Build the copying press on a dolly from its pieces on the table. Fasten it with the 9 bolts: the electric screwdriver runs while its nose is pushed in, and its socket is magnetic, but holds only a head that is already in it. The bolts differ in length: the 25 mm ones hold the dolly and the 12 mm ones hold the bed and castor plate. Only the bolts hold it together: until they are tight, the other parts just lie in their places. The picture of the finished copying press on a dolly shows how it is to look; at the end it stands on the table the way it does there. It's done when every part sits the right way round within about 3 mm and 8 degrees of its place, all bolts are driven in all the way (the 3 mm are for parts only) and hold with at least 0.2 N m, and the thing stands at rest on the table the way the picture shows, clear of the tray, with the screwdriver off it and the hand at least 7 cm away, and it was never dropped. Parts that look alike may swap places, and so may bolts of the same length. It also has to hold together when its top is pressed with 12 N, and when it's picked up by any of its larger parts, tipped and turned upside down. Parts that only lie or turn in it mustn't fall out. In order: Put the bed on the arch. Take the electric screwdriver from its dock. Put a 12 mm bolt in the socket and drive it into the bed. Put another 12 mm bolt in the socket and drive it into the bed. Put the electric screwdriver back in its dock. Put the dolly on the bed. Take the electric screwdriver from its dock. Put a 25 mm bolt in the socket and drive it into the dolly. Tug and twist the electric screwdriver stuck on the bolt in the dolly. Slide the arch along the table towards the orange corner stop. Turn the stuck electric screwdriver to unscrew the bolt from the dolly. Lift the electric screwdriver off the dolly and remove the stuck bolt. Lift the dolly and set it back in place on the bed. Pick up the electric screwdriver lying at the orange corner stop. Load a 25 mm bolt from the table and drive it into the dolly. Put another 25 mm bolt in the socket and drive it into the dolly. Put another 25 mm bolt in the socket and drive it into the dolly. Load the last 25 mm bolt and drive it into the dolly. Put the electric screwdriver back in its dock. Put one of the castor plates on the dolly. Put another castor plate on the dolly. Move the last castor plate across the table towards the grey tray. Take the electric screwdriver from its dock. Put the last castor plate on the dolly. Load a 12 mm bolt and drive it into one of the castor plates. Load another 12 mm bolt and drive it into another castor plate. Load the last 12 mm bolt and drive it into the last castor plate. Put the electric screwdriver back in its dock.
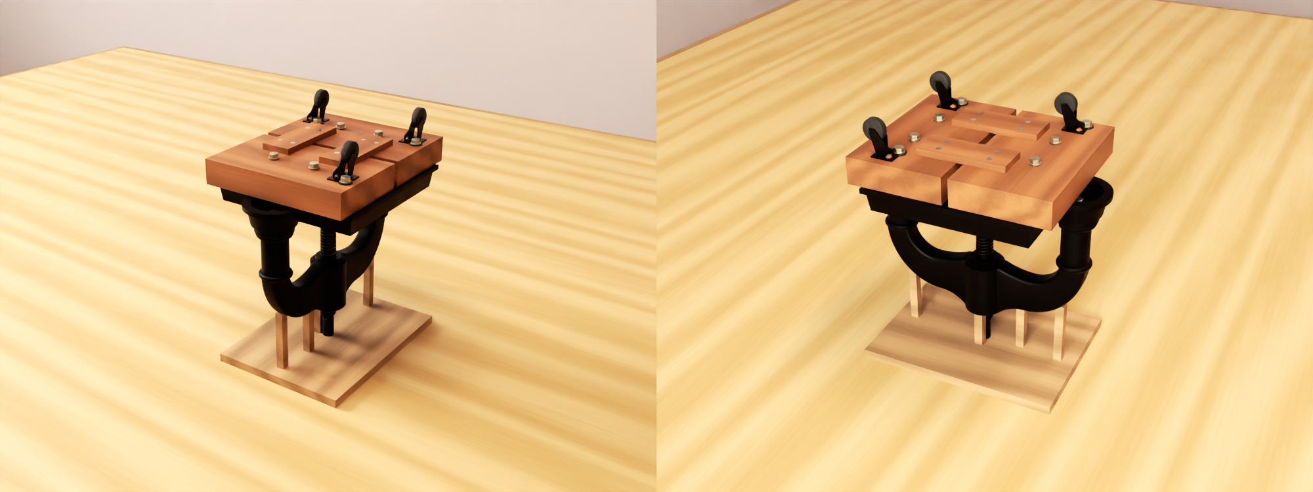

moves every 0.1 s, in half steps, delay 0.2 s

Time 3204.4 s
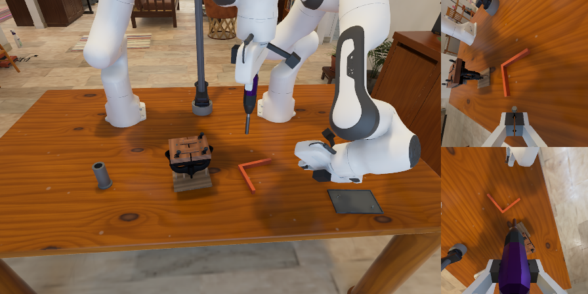C539 R521569404501600500467500406032e438514491 L563630394441561552576564511001e585523461

L459488504531484497500
L456488504531486497500
L456488504533486498500
L460490506534486497500
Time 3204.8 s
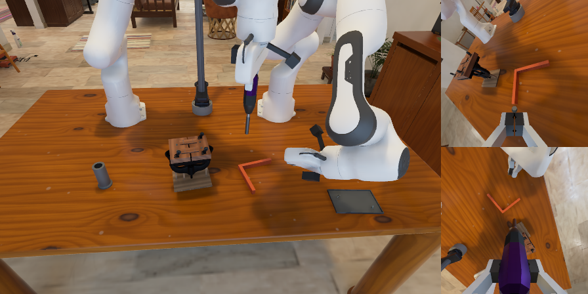C539 R521569404501600500467500406032e438514491 L552626395435549558574555537001e584527458

L460488506534488497500
L459488504534488497500
L458488506533490496500
L459486507533490496500
